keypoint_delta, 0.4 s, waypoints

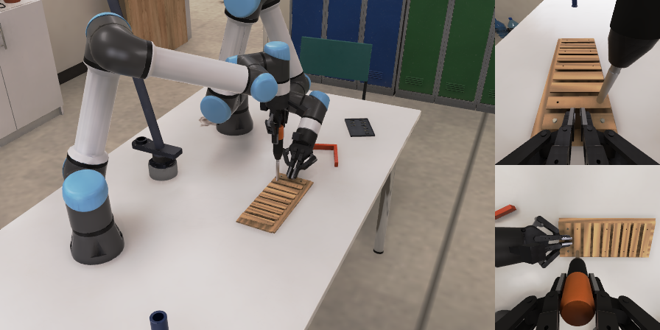R 83 818 1534, 2 100 0, -47 1 -88, 33. L 138 973 1554, -36 64 -68, -88 0 47, 8. Camera 1013, -1 52 85, 100 2 0

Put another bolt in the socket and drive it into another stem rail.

R500503500492499484509499516 L499505499497501504505502500
